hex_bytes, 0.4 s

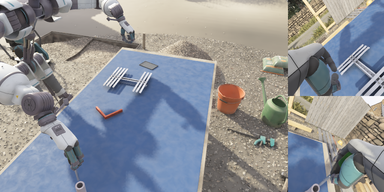R -258 695 526, 11 98 -16, 69 -19 -70, 21, tips 21 37 153, 34 78 154, 9 78 154. L -114 685 1634, 0 100 0, -84 0 54, 0, tips 24 -45 133, 27 -72 135, 9 -54 92. Base. Camera 968, 1 59 81, 100 -2 0

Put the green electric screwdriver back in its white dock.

8067CB8B5800800800F25800800800800800800800800800800800800800800800FF0800800800800800800800800800800800800
